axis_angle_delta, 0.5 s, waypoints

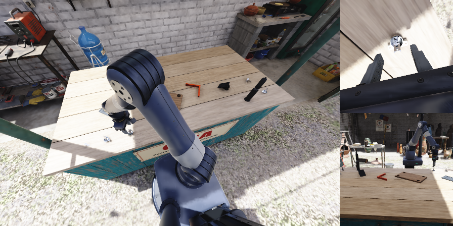R 398 282 835, 0 0 -100, -93 37 0, 54. Base. Camera 9 132 1469, 54 -18 -82, -31 -95 0

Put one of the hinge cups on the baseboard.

position: -0.1 0.2 -4.6; rotation: 0.98 -0.21 0.04 0.3; gripper: 2.7
